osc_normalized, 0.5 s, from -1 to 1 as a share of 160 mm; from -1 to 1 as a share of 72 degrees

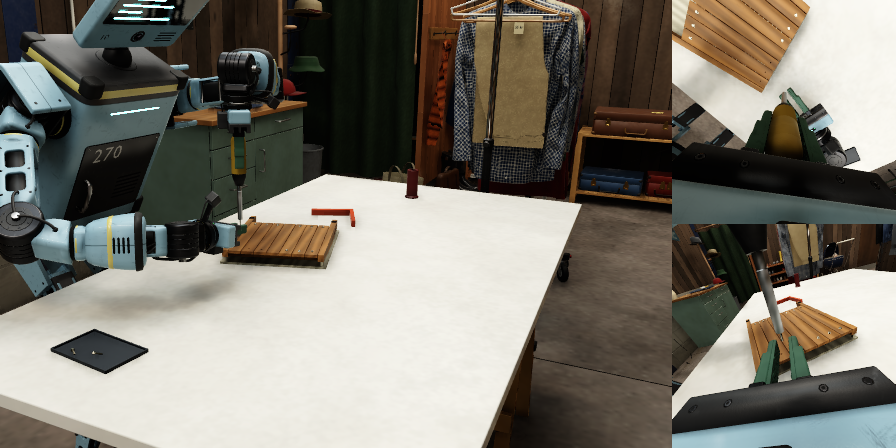R 504 -50 873, -3 99 -15, 100 3 0, 15. L 503 -37 1030, 0 -1 -100, 64 -77 0, 34. Base. Camera 1361 -1259 1328, -43 86 -29, 89 45 2

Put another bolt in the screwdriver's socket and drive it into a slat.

[0.032, -0.496, -0.049, -0.154, -0.223, 0.062, 0.73, 0.030, 0.354, -0.255, 0.000, 0.000, 0.000, 0.55, 0.000, 0.000, 0.000]
